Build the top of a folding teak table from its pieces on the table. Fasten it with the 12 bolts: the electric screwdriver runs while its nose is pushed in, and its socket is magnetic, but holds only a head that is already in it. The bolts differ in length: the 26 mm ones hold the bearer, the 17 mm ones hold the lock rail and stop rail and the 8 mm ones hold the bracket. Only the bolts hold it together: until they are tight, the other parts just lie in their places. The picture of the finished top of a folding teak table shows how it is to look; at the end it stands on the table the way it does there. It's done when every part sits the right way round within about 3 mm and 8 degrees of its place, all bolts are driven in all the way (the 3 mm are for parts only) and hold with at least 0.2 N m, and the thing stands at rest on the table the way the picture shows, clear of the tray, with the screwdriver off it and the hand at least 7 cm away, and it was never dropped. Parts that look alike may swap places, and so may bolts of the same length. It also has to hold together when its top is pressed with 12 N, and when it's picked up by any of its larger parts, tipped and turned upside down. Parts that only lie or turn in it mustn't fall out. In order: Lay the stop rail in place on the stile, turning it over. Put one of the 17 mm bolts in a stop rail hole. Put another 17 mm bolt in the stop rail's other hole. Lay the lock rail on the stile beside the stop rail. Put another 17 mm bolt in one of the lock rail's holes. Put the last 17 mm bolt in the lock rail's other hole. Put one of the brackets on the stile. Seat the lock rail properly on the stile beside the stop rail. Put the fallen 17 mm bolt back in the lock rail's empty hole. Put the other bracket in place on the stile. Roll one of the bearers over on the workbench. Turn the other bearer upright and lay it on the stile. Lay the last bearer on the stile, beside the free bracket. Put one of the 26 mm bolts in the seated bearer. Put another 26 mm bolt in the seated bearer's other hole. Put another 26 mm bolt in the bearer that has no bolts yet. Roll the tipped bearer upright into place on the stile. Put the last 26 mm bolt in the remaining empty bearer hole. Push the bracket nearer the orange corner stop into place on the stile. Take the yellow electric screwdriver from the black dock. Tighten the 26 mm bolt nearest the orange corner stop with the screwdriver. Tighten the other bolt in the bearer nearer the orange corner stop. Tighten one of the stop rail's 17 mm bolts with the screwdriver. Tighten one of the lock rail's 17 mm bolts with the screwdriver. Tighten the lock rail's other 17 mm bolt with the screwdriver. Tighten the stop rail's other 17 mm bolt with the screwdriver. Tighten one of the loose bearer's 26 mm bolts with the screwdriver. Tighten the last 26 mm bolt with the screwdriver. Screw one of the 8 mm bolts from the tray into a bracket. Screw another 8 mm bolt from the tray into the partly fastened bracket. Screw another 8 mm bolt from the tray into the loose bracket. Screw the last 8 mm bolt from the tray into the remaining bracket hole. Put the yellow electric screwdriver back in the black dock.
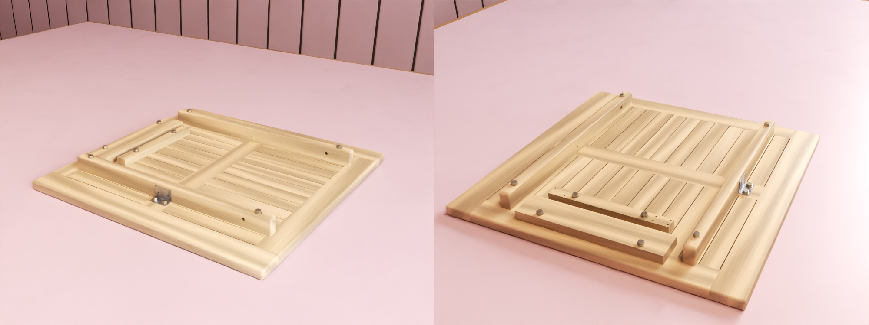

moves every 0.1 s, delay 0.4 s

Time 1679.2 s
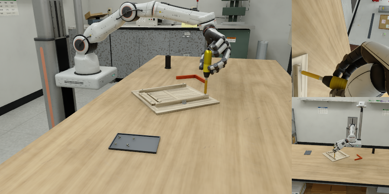C520 R565563512444561443575507434025t522541678i534590679m508584678r486561579l468560572e477505603

hold
hold
hold
R498503501t502523493i498488496m500490495r500499502l501499502
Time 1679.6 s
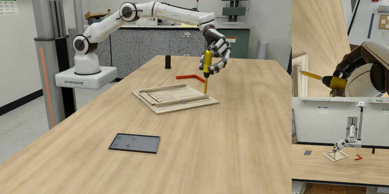C520 R565563512444561443575507434025t521541678i534590679m508584678r486561579l468560572e477506603

Rt504535487i497482494m500485492
R499504500t504539485i497480493m499483491r500500501l501500501
R499504500m499483492r500501499
Rl501501499
